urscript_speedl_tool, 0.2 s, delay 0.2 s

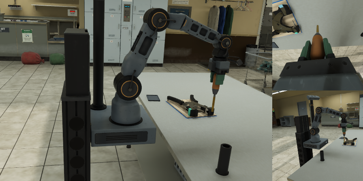R 407 316 1265, 0 100 0, 29 0 -96, 34. Base. Camera 567, 1 29 96, 100 -5 0

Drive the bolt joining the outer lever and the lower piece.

speedl(in_tool([0.123, -0.197, 0.030, 0.00, 0.00, -0.59]), a=5)
rq_move(255)
set_base([0.000, 0.000, 0.00])
